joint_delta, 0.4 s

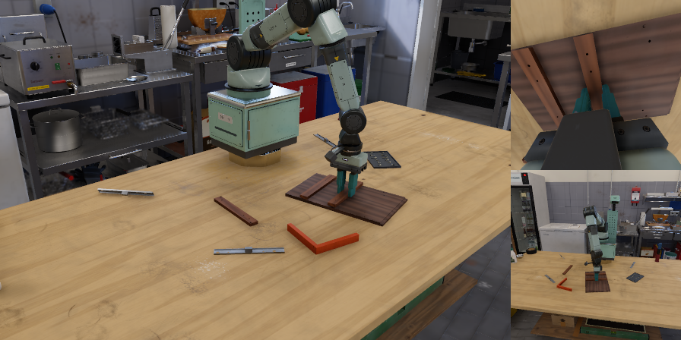R joints 12 57 17 112 -48 19 -59, 430 -14 27, 0 0 -100, 98 22 0, 25. Camera 1220 -1065 647, -69 60 -40, 66 75 0

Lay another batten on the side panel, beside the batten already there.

R498503499498499499501475
